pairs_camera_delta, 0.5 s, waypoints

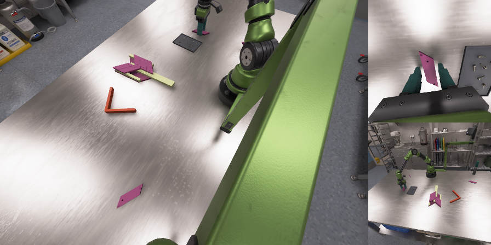R 104 -558 796, 0 40 92, -42 83 -36, 42. Camera 1282, 0 -40 -92

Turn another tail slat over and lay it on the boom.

position x=+0 y=+0 z=+1 grip=-16
